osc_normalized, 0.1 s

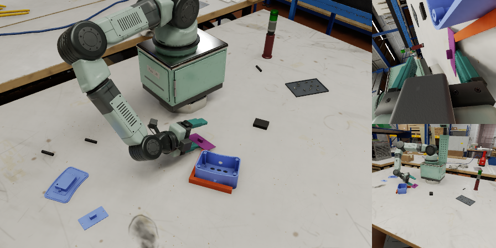R 240 -126 55, -5 95 -32, 3 -31 -95, 77. Camera 875 -688 816, -59 48 -65, 63 78 0

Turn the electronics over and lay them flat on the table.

[-0.001, -0.004, 0.013, 0.044, -0.002, 0.003, -0.71]
